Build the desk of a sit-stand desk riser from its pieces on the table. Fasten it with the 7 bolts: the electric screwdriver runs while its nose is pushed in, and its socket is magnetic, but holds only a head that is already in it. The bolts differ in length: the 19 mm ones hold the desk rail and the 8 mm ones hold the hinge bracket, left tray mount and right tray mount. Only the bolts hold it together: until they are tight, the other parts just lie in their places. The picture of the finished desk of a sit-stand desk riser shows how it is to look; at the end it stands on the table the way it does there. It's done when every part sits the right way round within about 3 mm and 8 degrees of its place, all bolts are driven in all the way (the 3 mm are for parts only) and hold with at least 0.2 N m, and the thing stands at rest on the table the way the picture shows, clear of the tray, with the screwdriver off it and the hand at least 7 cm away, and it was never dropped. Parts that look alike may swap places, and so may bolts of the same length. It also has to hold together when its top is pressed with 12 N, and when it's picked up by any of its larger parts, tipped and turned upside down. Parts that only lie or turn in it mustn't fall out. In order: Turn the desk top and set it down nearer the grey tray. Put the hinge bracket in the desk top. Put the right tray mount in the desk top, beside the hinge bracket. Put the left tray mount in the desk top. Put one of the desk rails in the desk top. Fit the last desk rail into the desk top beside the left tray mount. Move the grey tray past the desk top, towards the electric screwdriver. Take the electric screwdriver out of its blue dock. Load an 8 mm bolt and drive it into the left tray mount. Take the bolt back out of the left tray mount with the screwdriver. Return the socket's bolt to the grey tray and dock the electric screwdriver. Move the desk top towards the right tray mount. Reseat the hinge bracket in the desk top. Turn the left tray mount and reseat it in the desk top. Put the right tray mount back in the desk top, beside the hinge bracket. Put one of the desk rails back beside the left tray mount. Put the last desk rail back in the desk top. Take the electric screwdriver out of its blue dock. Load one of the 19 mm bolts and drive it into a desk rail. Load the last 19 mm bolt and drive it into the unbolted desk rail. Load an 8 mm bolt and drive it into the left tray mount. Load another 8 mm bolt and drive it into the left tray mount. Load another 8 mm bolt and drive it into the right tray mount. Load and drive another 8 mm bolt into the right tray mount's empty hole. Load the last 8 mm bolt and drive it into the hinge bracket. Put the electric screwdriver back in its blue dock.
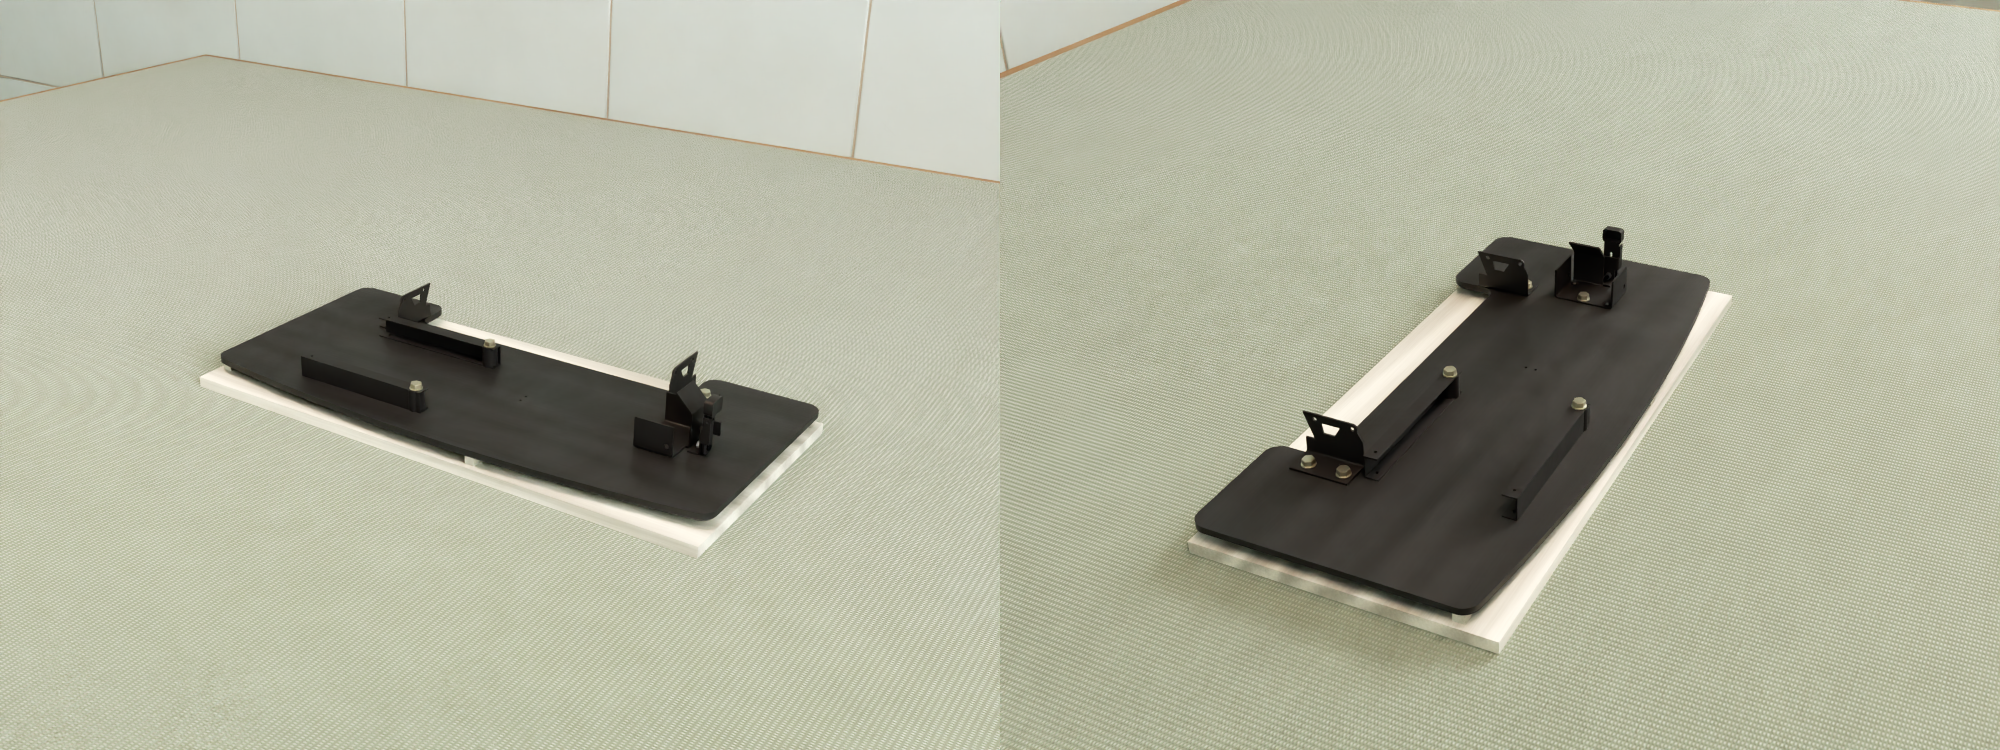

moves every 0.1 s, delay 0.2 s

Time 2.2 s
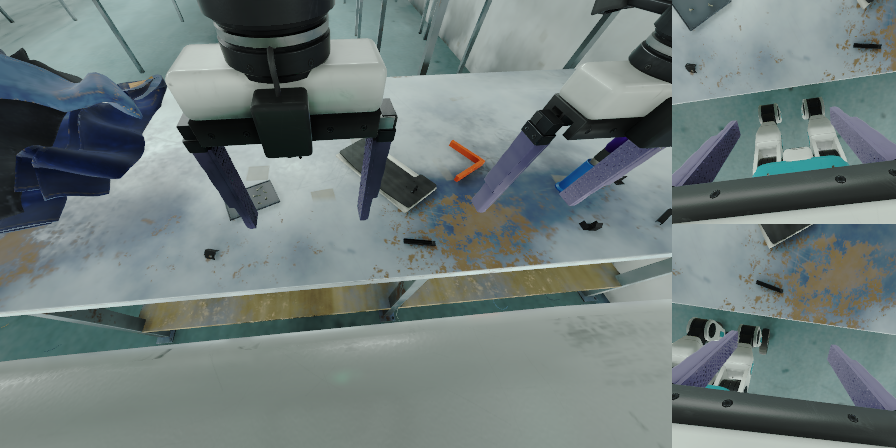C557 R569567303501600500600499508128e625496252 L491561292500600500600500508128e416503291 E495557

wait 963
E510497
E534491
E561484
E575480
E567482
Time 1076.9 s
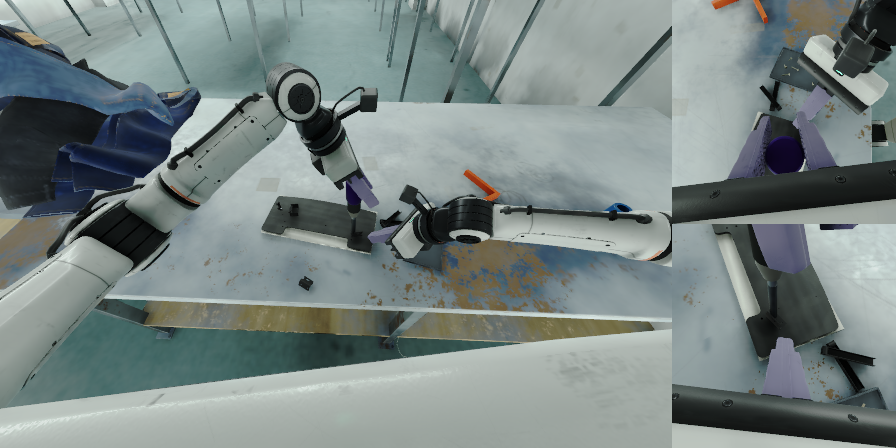C554 R524628332456580540568500574000e621554279 L519594337551586509519500402037e428566293 E494554

hold
hold
hold
hold
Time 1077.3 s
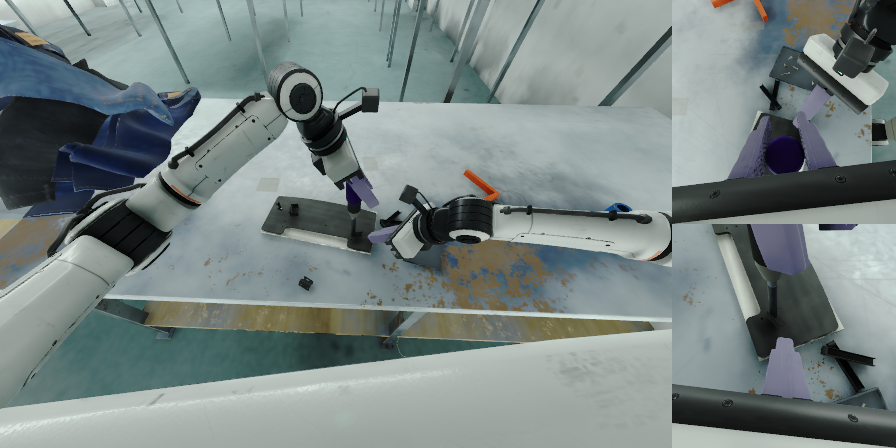C554 R524628332456580540568500574000e621554279 L519594337550586509519500402037e428565294 E494554

hold
hold
hold
L498502502499500504500
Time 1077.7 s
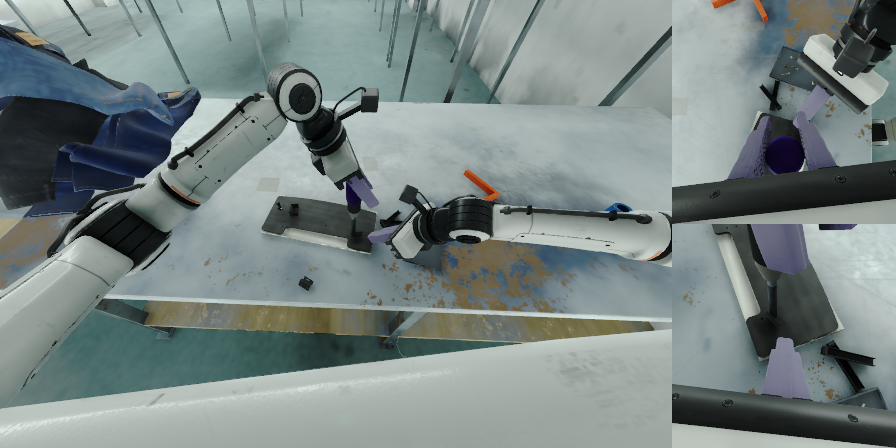C554 R524628332456580540568500574000e621554279 L519594337550586509519500402037e428565294 E494554

hold
L498502501
hold
hold
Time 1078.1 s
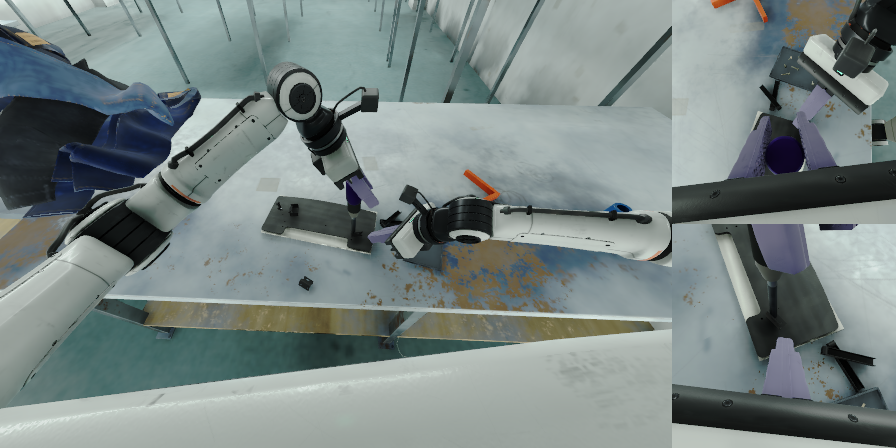C554 R524628333456580540568500574000e621554279 L519594337550586509519500402037e428565294 E494554

L498503502499500502535
L499503502
hold
hold
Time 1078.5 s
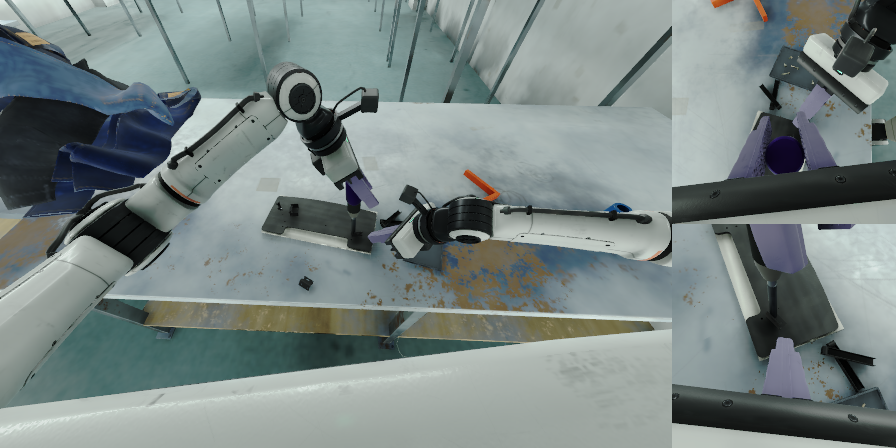C554 R524628333456580540568500574000e621554279 L519594337550586509519500402037e428565294 E494554

hold
hold
hold
L498502502500495499500
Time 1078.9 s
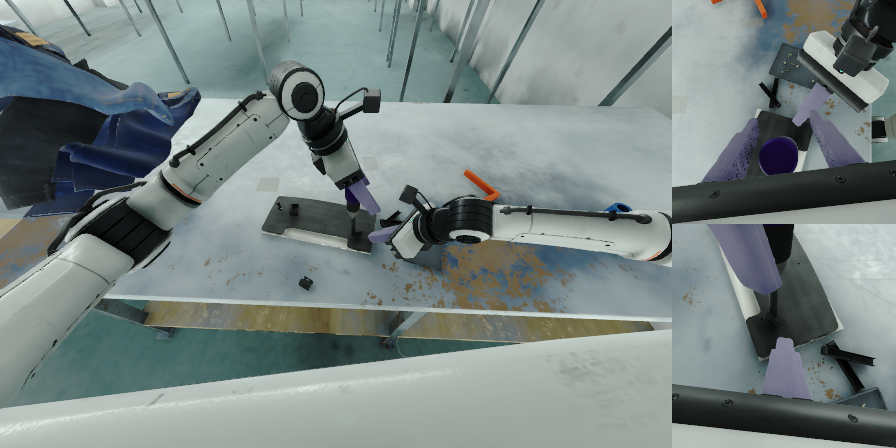C554 R524628333456580540568500574000e621554279 L519594337548587509519500402072e429565294 E494554

L496502503499489498500
L494501504499484498500
L493501503499481498500
L492501503499480497500
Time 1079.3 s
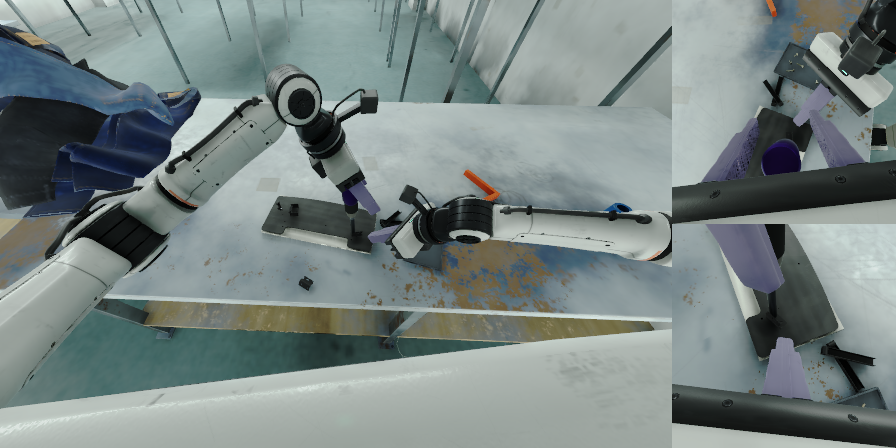C554 R524628333456580540568500574000e621554279 L518594338548586514530499405072e427566293 E494554

L491502504499480497500
L492502504499480498500
L494502504499481499500
L496502504499482499500
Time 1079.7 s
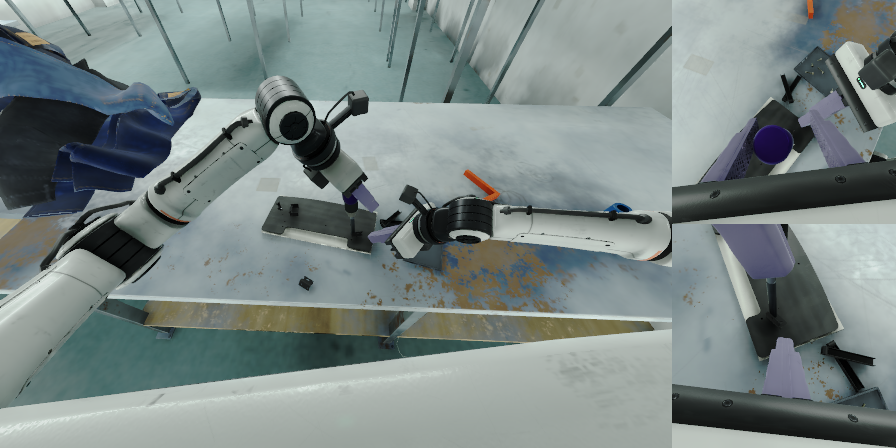C554 R524628333456580540568500574000e621554279 L514594338545585528557497418072e424570291 E494554

L497502503498482499500
L498502504498483499500
L499502504498483500500
L498503503498483500500
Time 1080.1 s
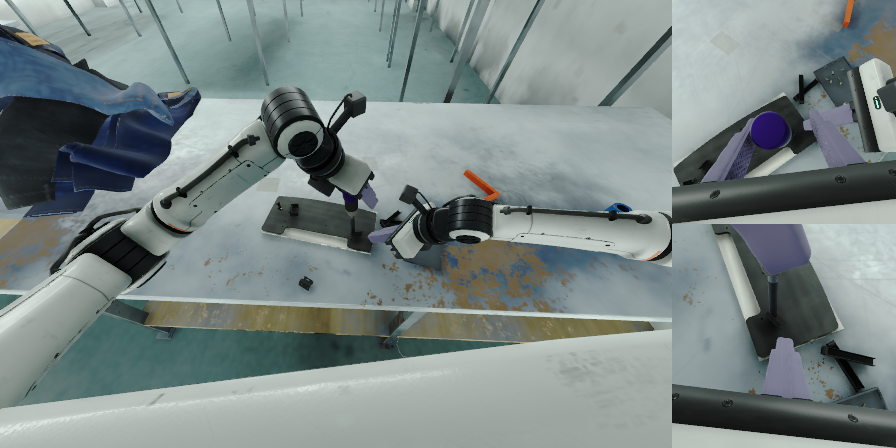C554 R524628333456580540568500574000e621554279 L513594339538584538576495435072e425572290 E494554

L498502503498483500500
L498502502498485500500
L498502502499487500500
L498503503499492500500
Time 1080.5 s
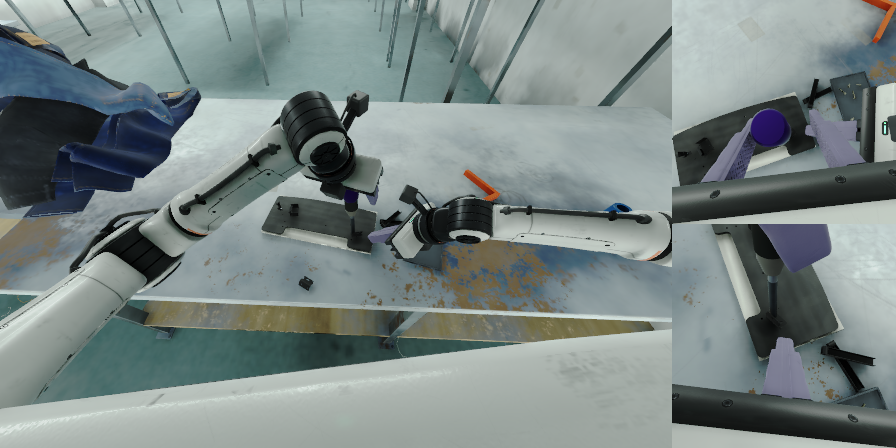C554 R524628333456580540568500574000e621554279 L512594339526585545591493460072e430572291 E494554

hold
hold
L500501502500500500500
hold
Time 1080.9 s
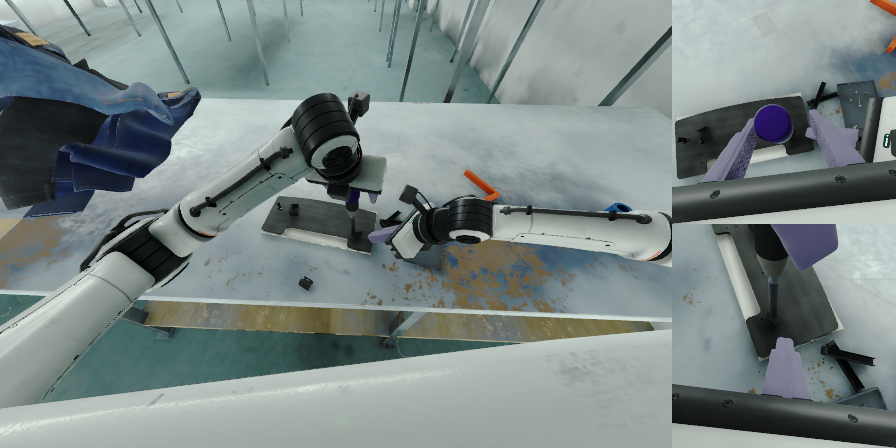C554 R524628333456580540568500574000e621554279 L511595339522586547595493469072e433572291 E494554

hold
hold
hold
hold
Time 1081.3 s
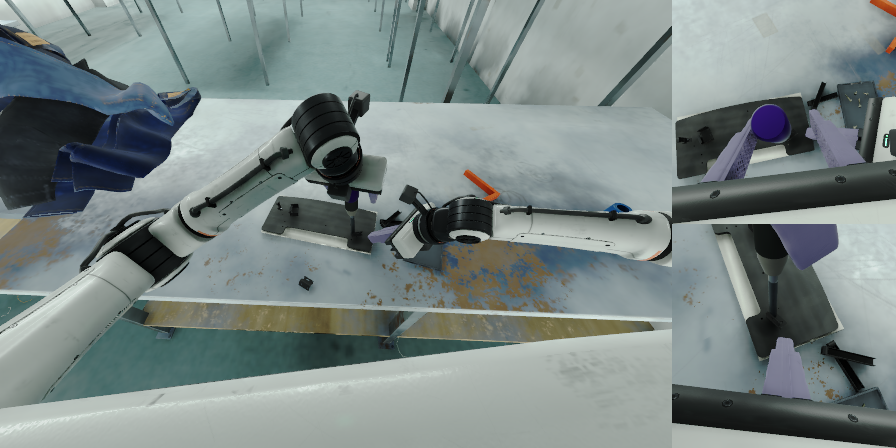C554 R524628333456580540568500574000e621554279 L511594339522586547595493469072e433572291 E494554

hold
hold
hold
hold
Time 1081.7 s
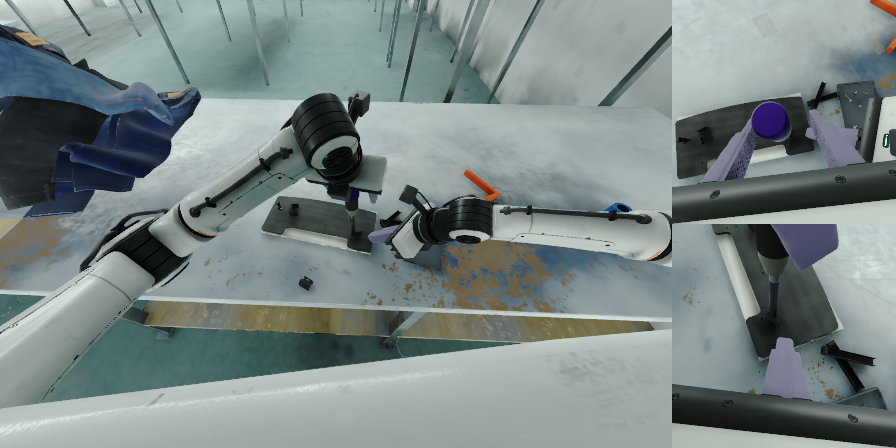C554 R524628333456580540568500574000e621554279 L511594339522586547595493469072e433572291 E494554

hold
hold
hold
hold
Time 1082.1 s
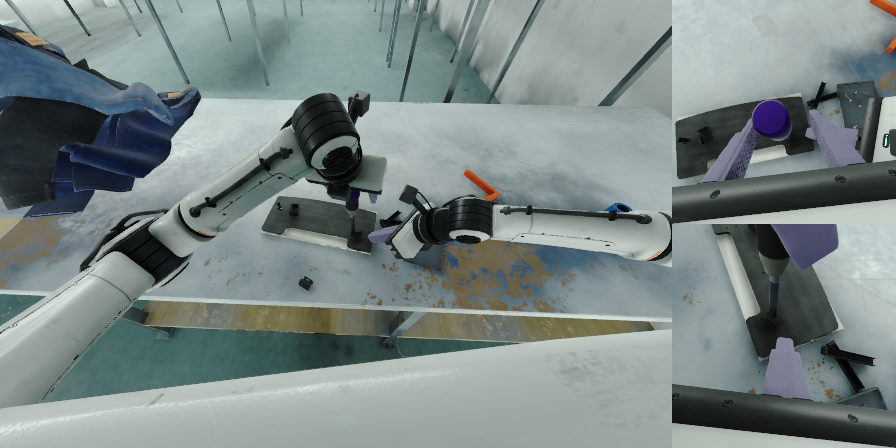C554 R524628333456580540568500574000e621554279 L511594339522586547595493469072e433572291 E494554

hold
hold
hold
hold
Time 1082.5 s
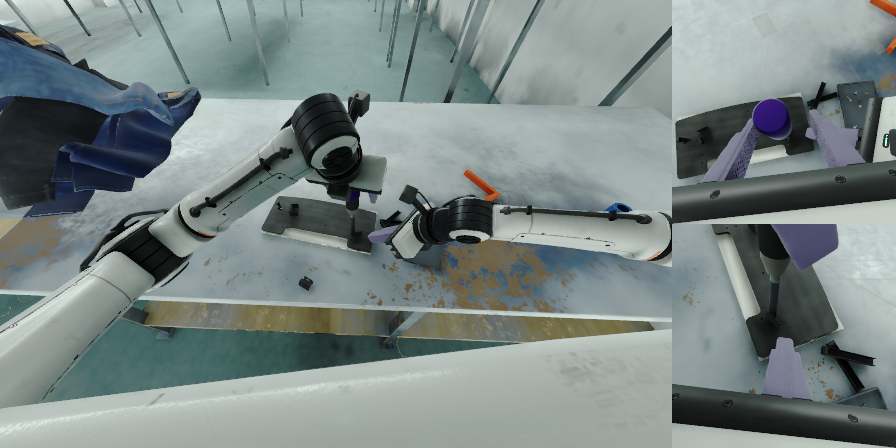C554 R524628333456580540568500574000e621554279 L511594339522586547595493469072e433572291 E494554

hold
hold
hold
hold
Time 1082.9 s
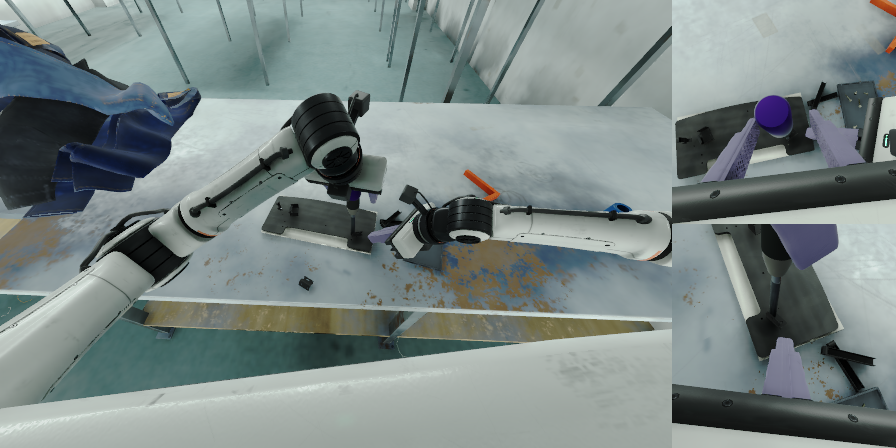C554 R524628333456580540568500574000e621554279 L511594339522586547595493469072e433572291 E494554

hold
hold
hold
hold
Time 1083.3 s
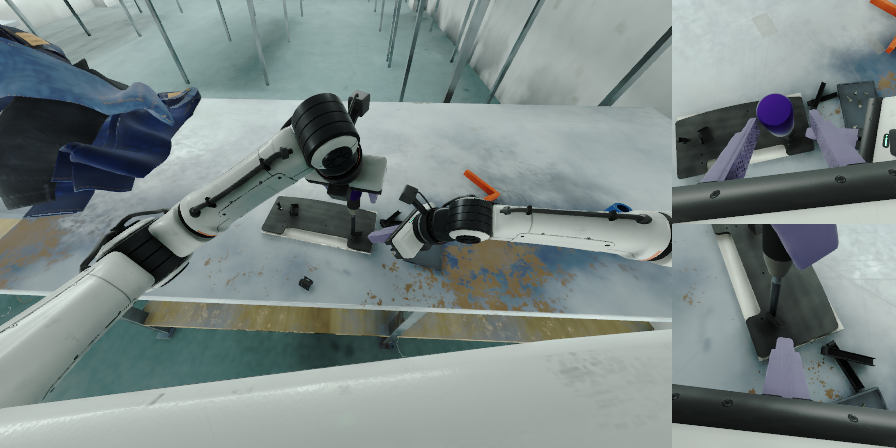C554 R524628333456580540568500574000e621554279 L511594339522586547595493469072e433572291 E494554

hold
hold
hold
hold
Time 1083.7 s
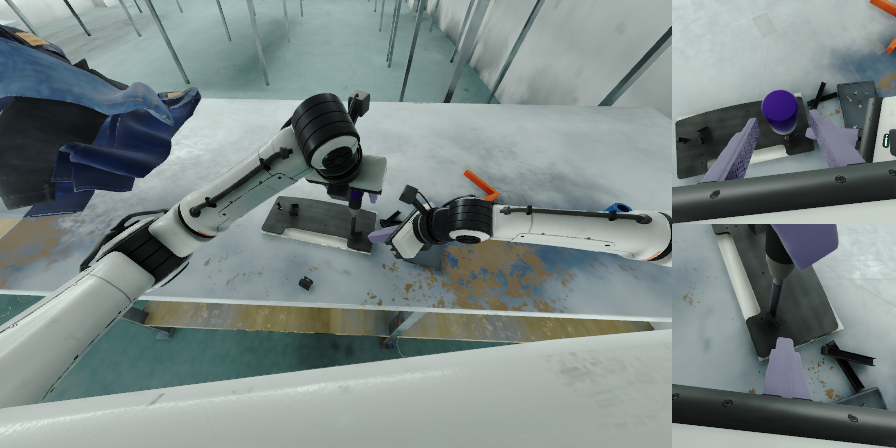C554 R524628333456580540568500574000e621554279 L511594339522586547595493469072e433572291 E494554

hold
hold
hold
hold
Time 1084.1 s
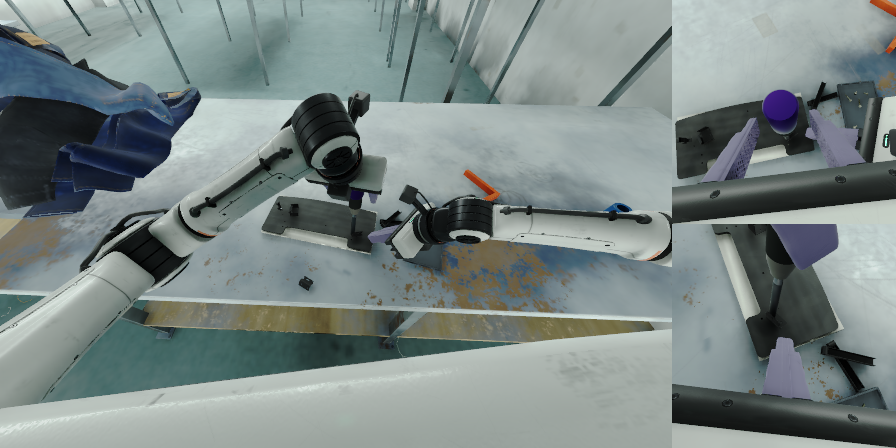C554 R524628333456580540568500574000e621554279 L511594339522586547595493469072e433572291 E494554

hold
hold
hold
hold
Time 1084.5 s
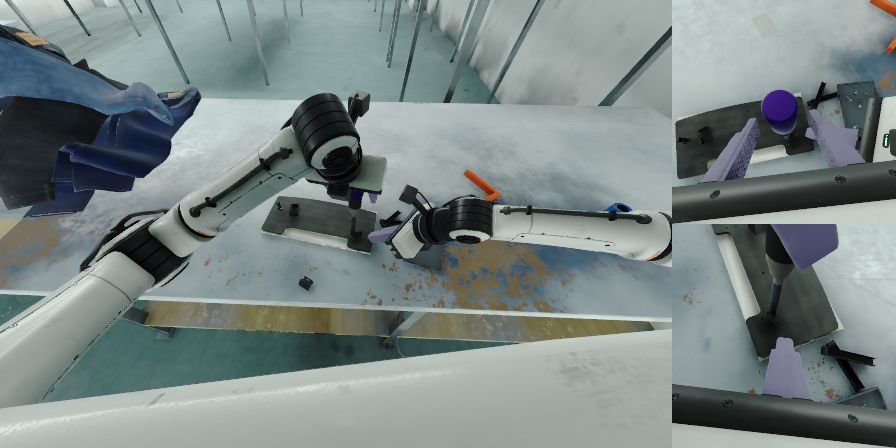C554 R524628333456580540568500574000e621554279 L511594339522586547595493469072e433572291 E494554

hold
hold
hold
hold
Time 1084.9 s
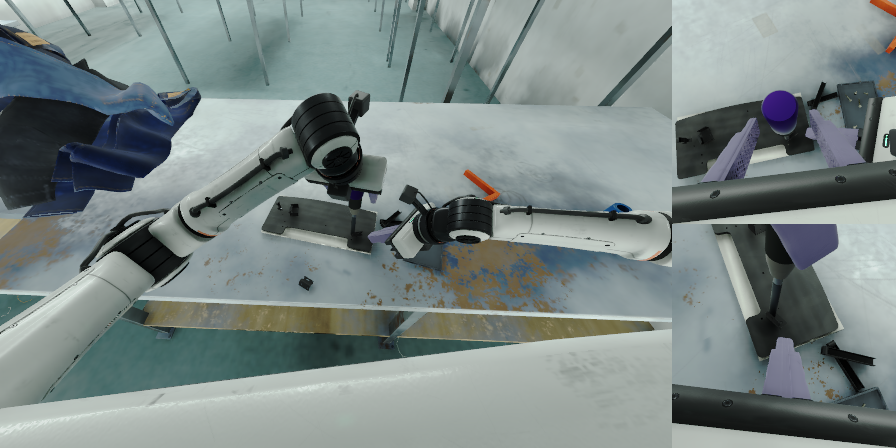C554 R524628333456580540568500574000e621554279 L511594339522586547595493469072e433572291 E494554

hold
hold
hold
hold
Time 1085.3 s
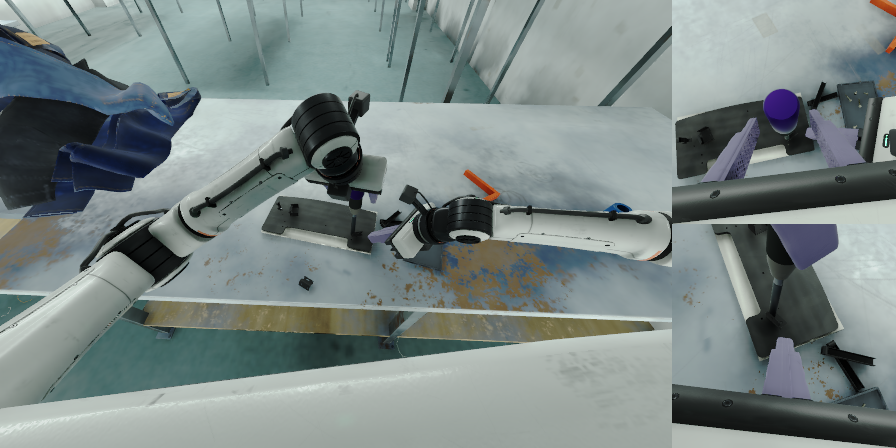C554 R524628333456580540568500574000e621554279 L511594339522586547595493469072e433572291 E494554

hold
hold
hold
hold
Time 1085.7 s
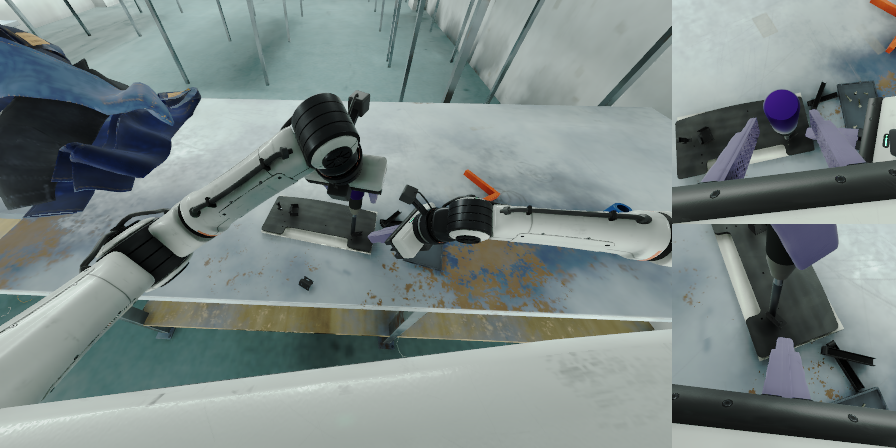C554 R524628333456580540568500574000e621554279 L511594339522586547595493469072e433572291 E494554

hold
hold
hold
hold
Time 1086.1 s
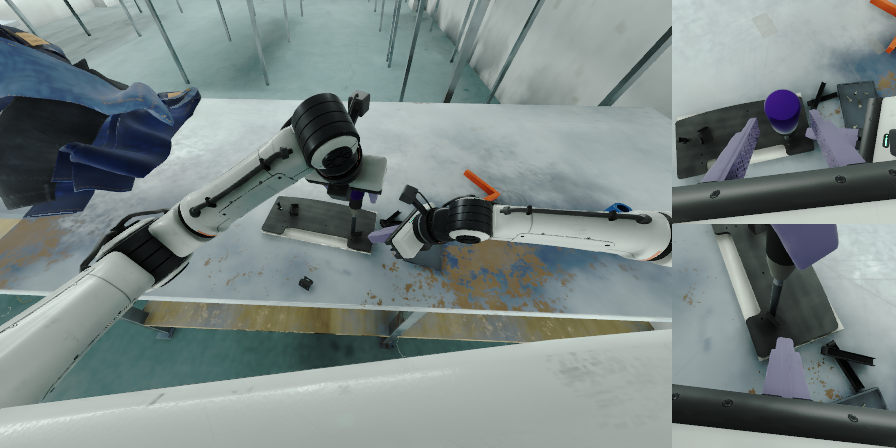C554 R524628333456580540568500574000e621554279 L511594339522586547595493469072e433572291 E494554

hold
hold
hold
hold
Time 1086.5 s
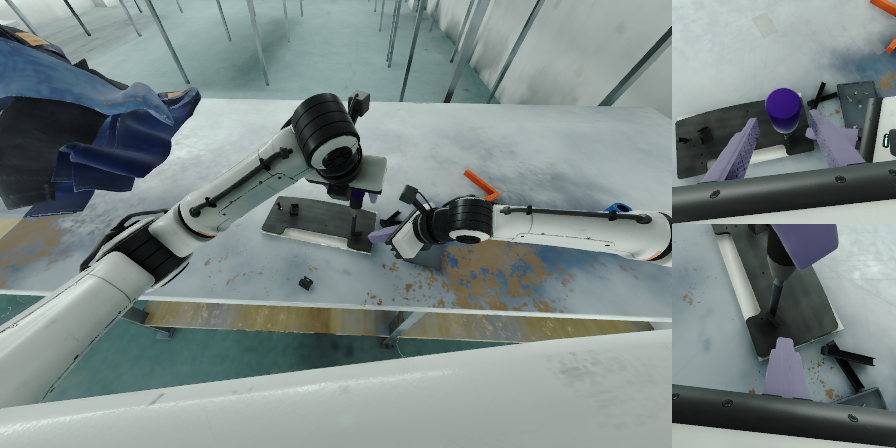C554 R524628333456580540568500574000e621554279 L511594339522586547595493469072e433572291 E494554

hold
L500503503499500500488
L498504505497500500500
L497504507494500500484
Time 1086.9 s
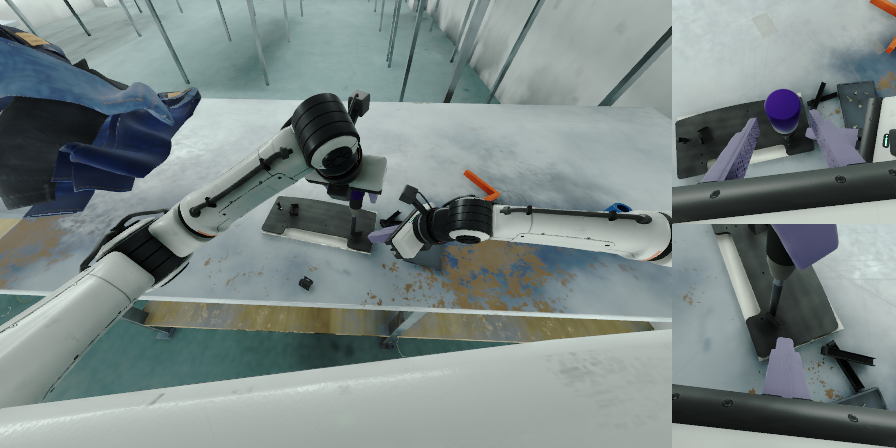C554 R524628333456580540568500574000e621554279 L511594339522586547595493469072e433572291 E494554

L497503508493500500500
L497503507494501499500
hold
L499502504499500500500
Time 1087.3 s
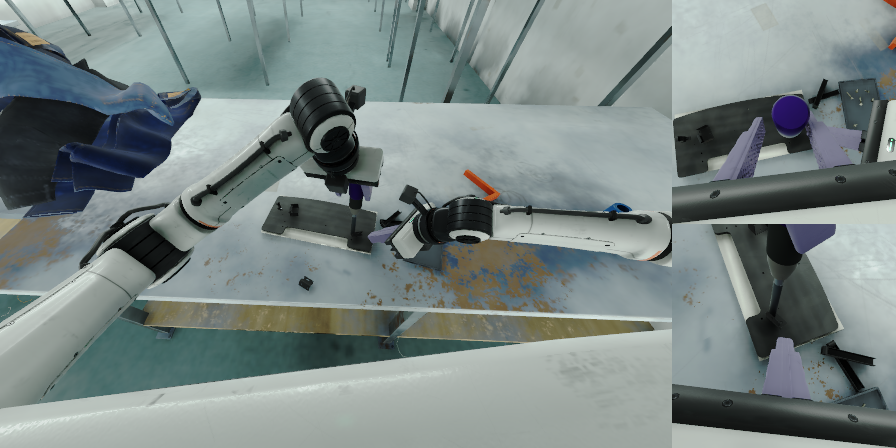C554 R524628333456580540568500574000e621554279 L510595341522589540595490469056e434571292 E494554

L500502503500500500460
L500502502500500500460
L498503503499499500462
hold
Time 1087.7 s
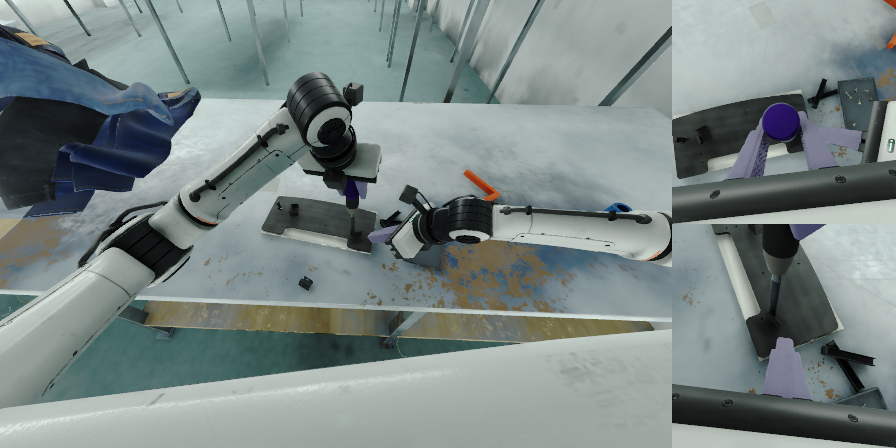C554 R524628333456580540568500574000e620554279 L510595342523589539594490469038e434571292 E494554

L499503503
hold
L500503503500500499500
hold
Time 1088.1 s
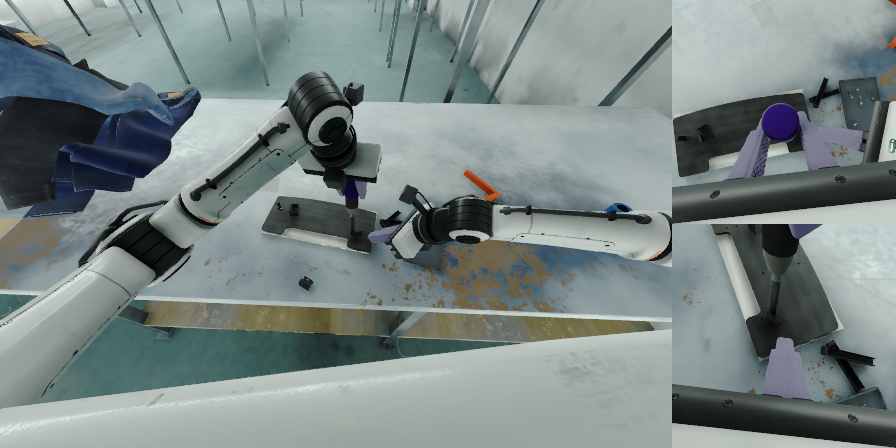C554 R524628333456580540568500574000e620554279 L510595342522590538595490469038e434571292 E494554

hold
hold
hold
hold
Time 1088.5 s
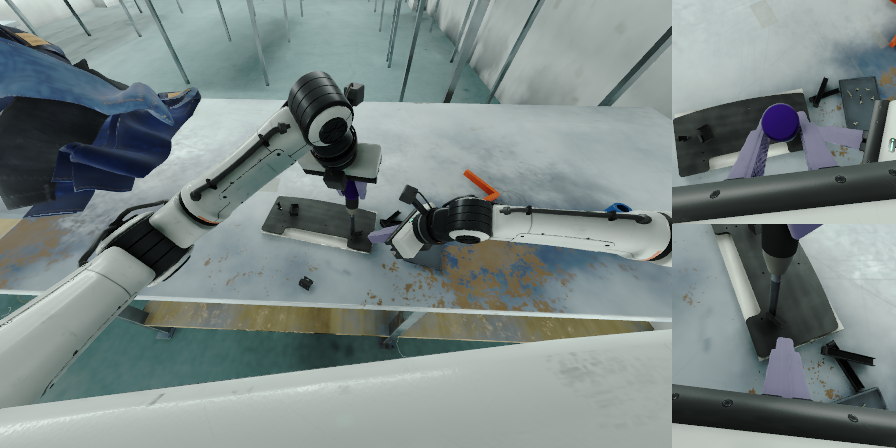C554 R524628333456580540568500574000e620554279 L510595342522590538595490469038e434570292 E494554

hold
hold
hold
hold
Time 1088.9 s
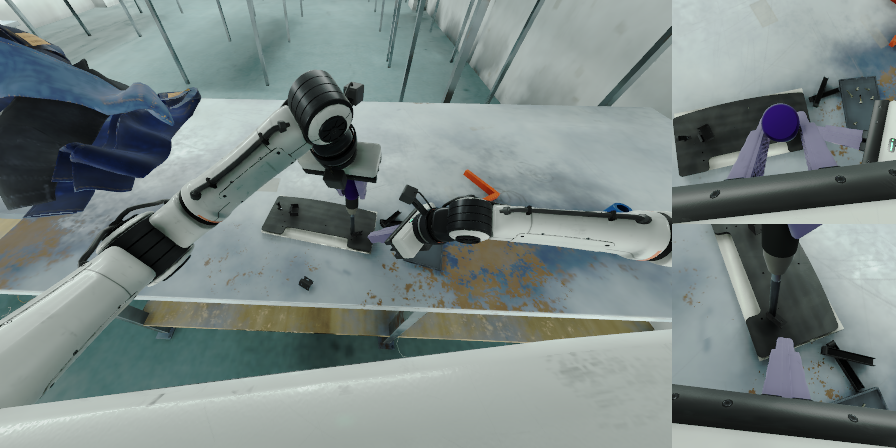C554 R524628333456580540568500574000e621554279 L510595342522590538595490469038e434570292 E494554

hold
hold
hold
hold
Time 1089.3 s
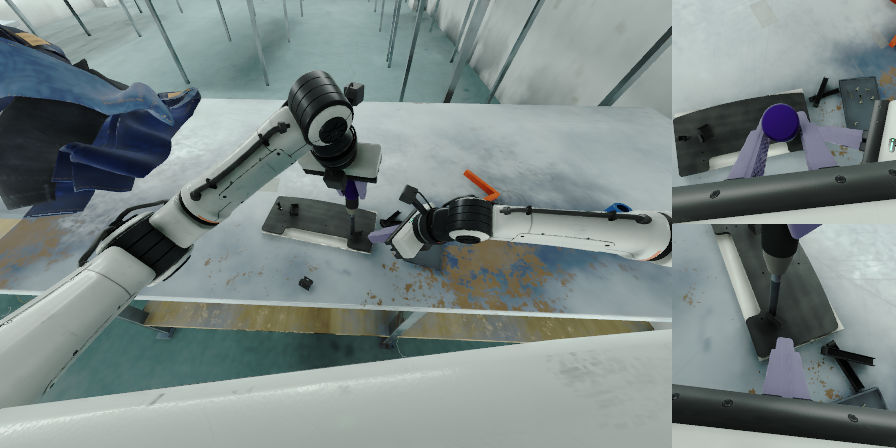C554 R524628333456580540568500573000e621554279 L510595342522590538595490469038e434570292 E494554

hold
hold
hold
hold
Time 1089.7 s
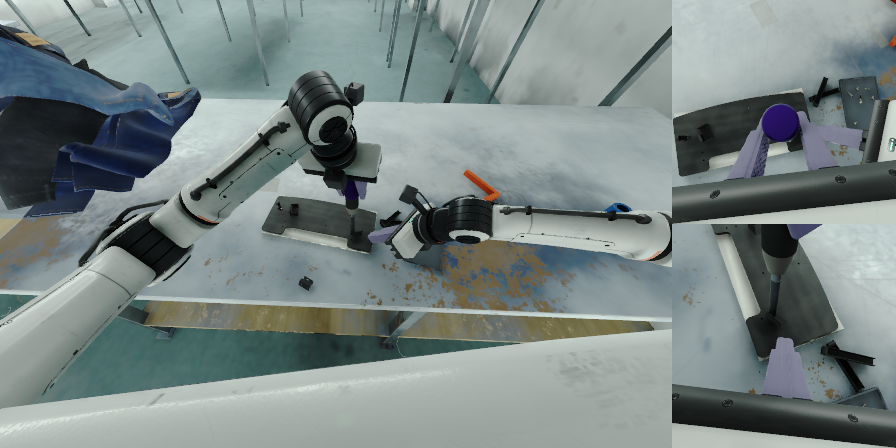C554 R524628333456580540568500573000e620554279 L510595342522590538595490469038e434570292 E494554

hold
hold
hold
hold
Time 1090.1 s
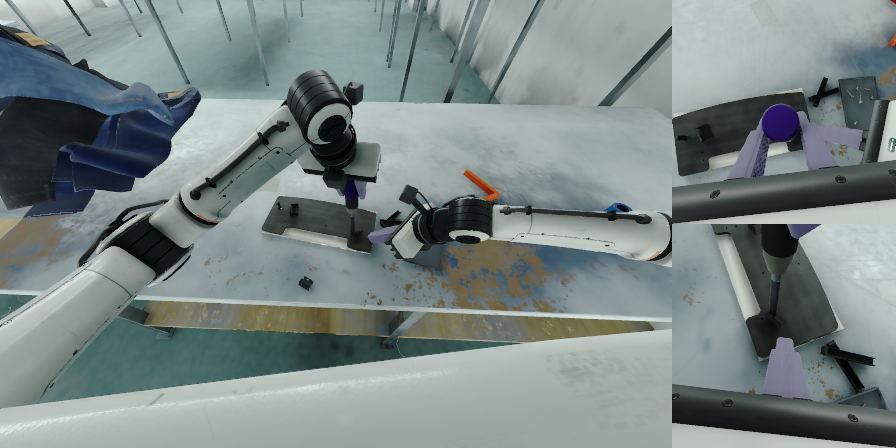C554 R524628333456580540568500573000e621554279 L510595342522590538595490469038e434570292 E494554

hold
hold
hold
hold
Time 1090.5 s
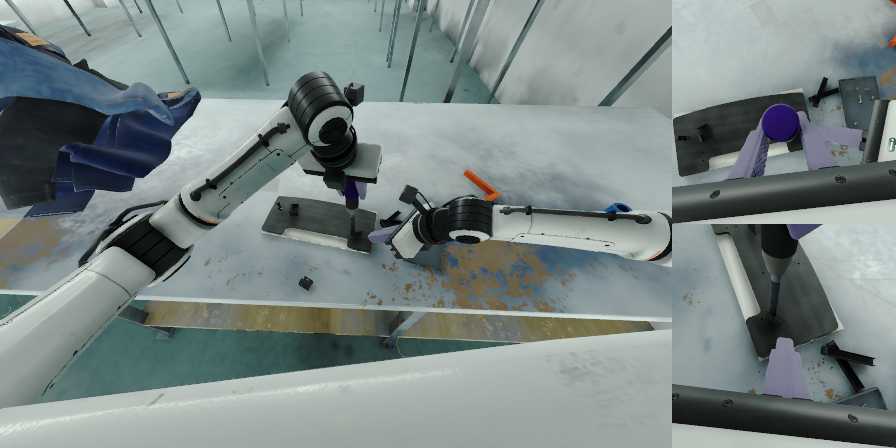C554 R524628333456580540568500573000e620554279 L510595342522590538595490469038e434571292 E494554

hold
hold
hold
hold
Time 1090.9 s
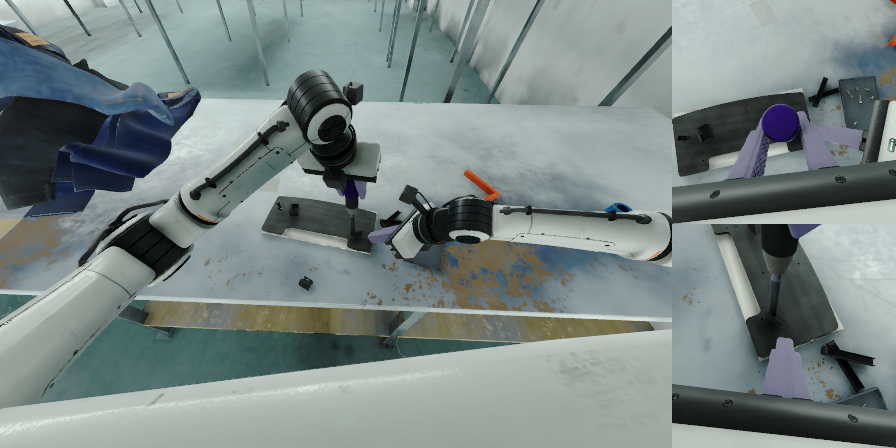C554 R524628333456580540568500573000e621554279 L510595342522590538595490469038e434570292 E494554

hold
hold
hold
hold
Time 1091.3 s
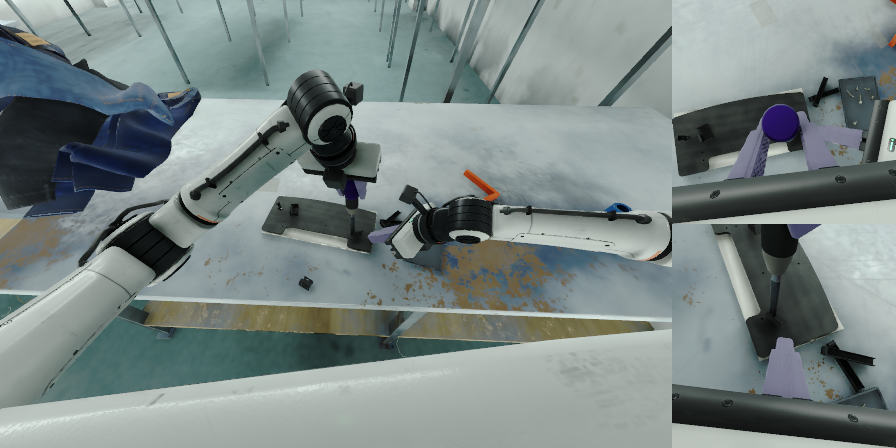C554 R524628333456580540568500573000e621554279 L510595342522590537595490469038e434570292 E494554

hold
hold
hold
hold
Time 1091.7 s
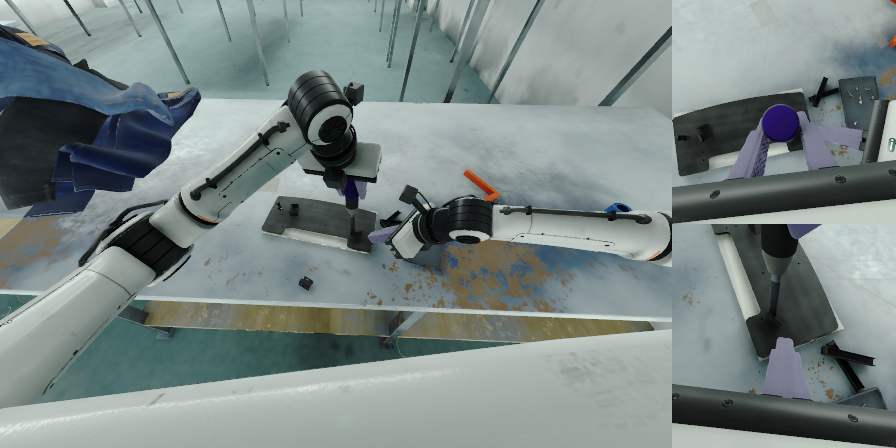C554 R524628333456580540568500573000e620554279 L510595342522590538595490469038e434570292 E494554

hold
hold
hold
hold
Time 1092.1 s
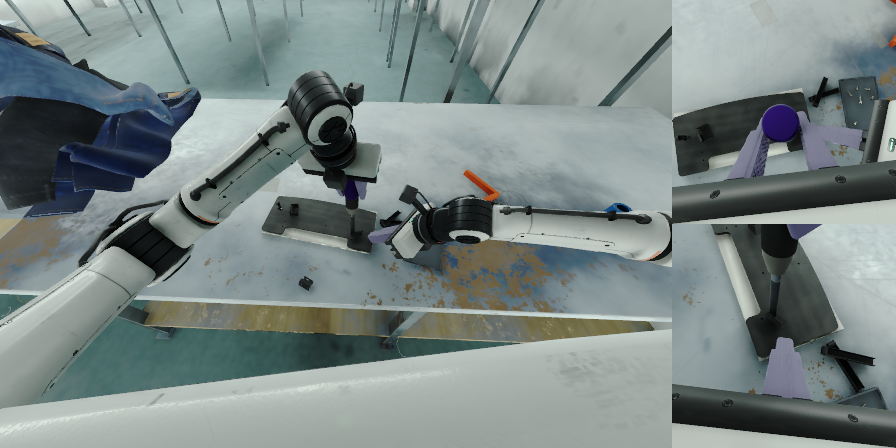C554 R524628333456580540568500573000e621554279 L510595342522590538595490469038e434570292 E494554

hold
hold
hold
hold
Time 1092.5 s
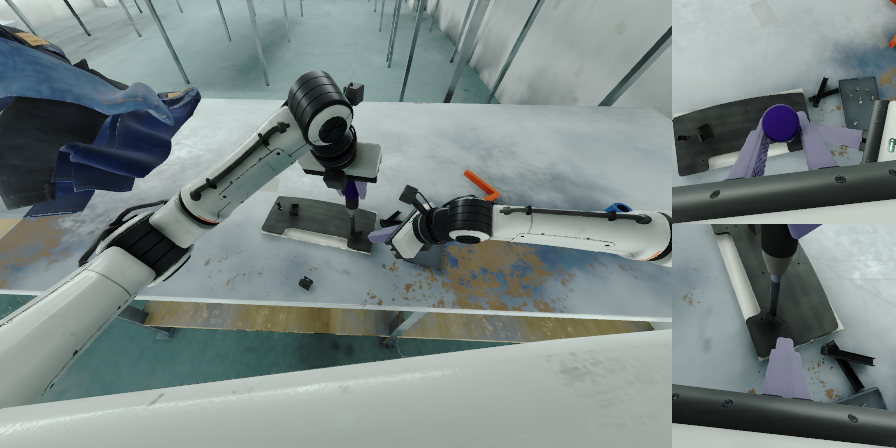C554 R524628333456580540568500573000e621554279 L510595342522590538595490469038e434570292 E494554

hold
hold
hold
hold
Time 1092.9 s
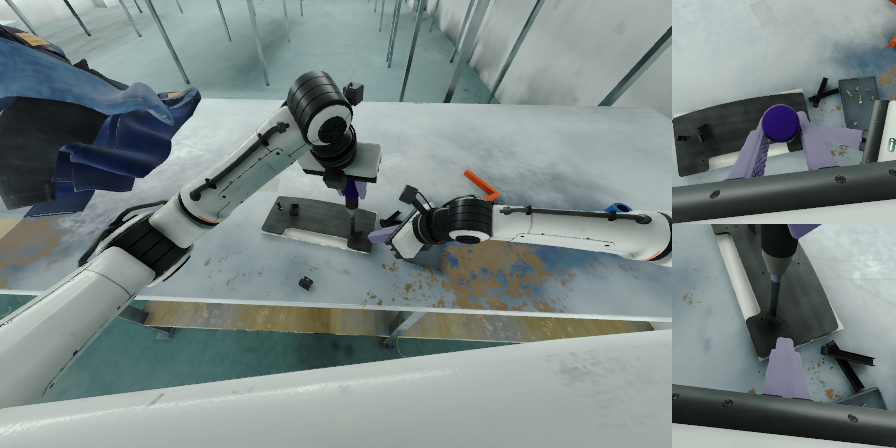C554 R524628333456580540568500573000e621554279 L510595342522590538595490469038e434571292 E494554

hold
hold
hold
hold
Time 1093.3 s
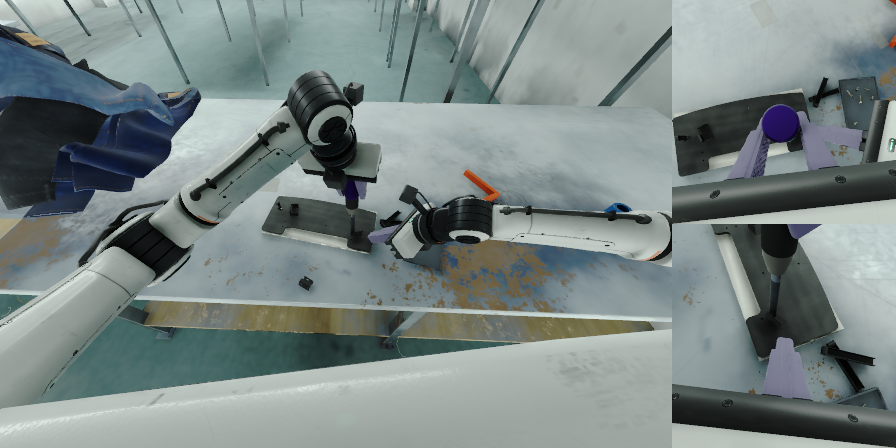C554 R524628333456580540568500573000e620554279 L510595342522590538595490469038e434570292 E494554

hold
R502521500
R503515499
R503509500
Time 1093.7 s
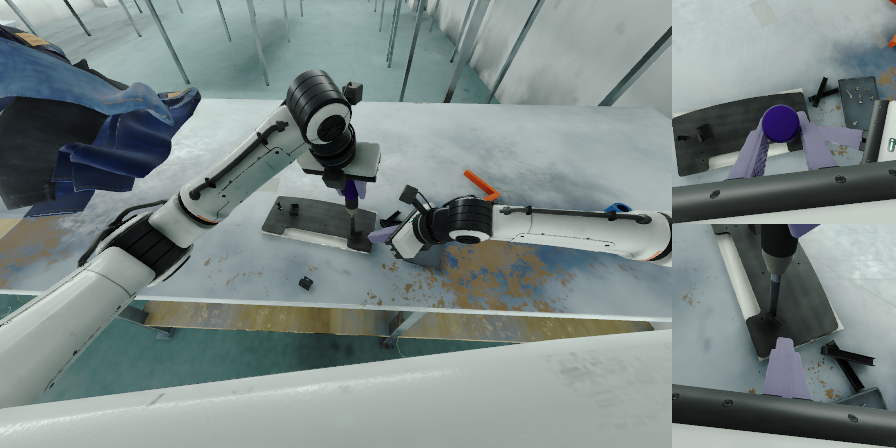C554 R524628333456580540568500573000e621554279 L510595342522590538595490469038e434571292 E494554

R502505504
R500502509e494496509
R498503516
R496504516
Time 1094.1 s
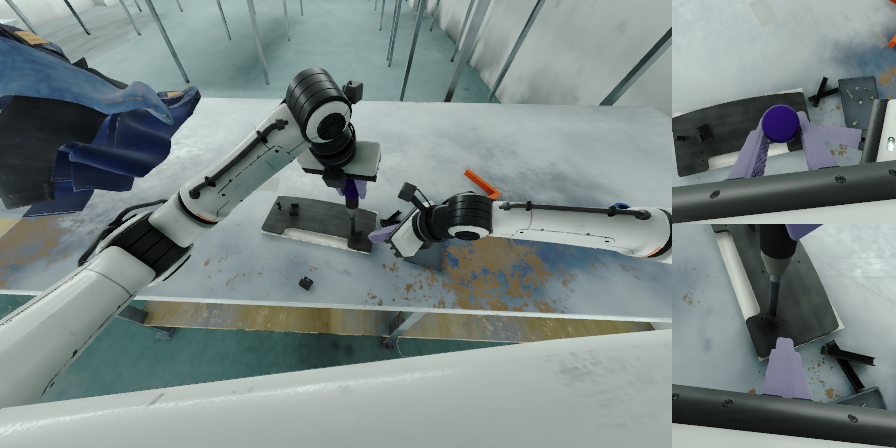C554 R524627333458582538568501573000e620554279 L510595341522590537594489469038e434570292 E494554

R497507508
R499510504 L503503497
R499513503
R499515503
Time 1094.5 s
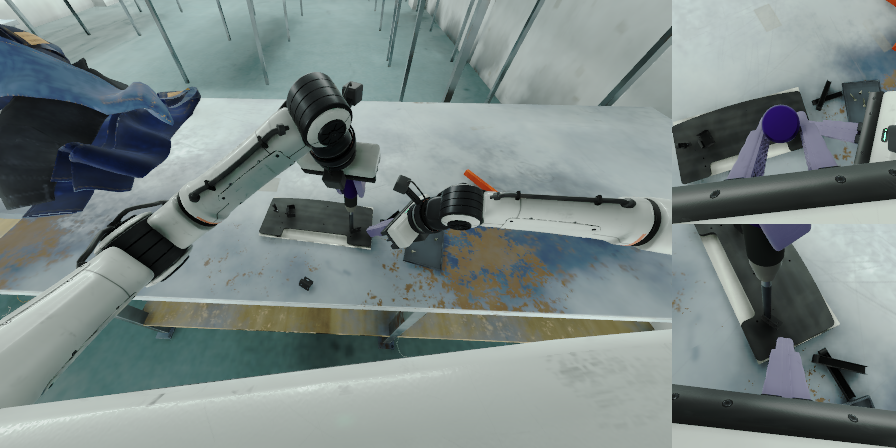C554 R524628337458582539568500573000e618553283 L509595343521589540595491470037e433570292 E494554

R499518503
R499519503
hold
hold
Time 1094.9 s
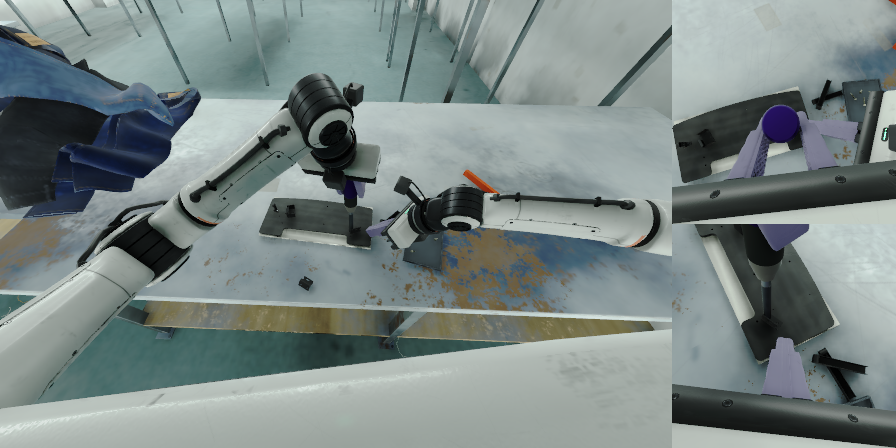C554 R523628338458582539568500573000e618553283 L509595343521589540595492470037e433570292 E494554

R499520503
hold
hold
hold
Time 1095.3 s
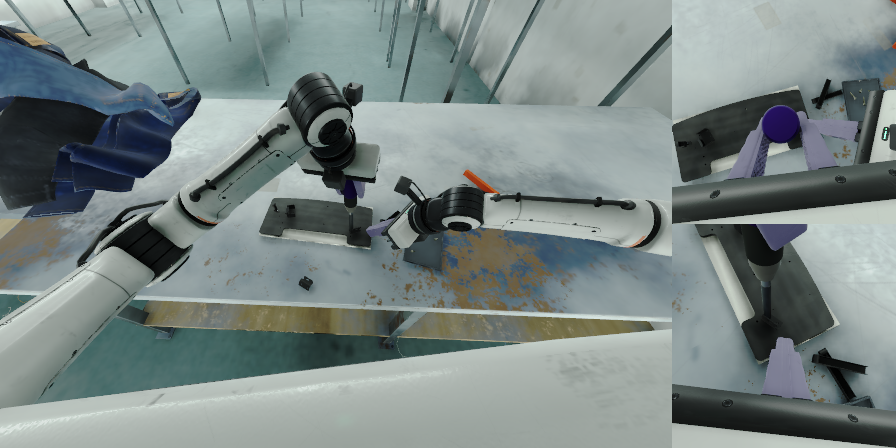C554 R523628338458582539568500573000e618553283 L509595343521589540595491470037e434570292 E494554

hold
hold
hold
hold
